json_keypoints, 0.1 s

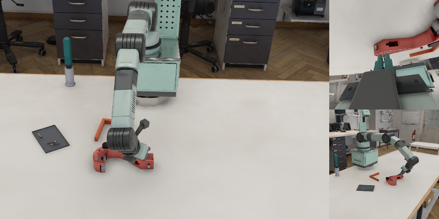R 513 -24 73, -58 29 -76, -46 -89 0, 8. Camera 1730 -39 1091, -83 6 -56, 4 100 5
{"arm": {"points": [582.2, -58.7, 164.7, 519.6, -11.2, 72.9, 506.7, -36.4, 73.0]}}

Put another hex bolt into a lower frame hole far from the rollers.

{"arm": {"points": [582.3, -58.7, 161.1, 519.1, -12.4, 69.3, 507.4, -35.2, 69.4]}}
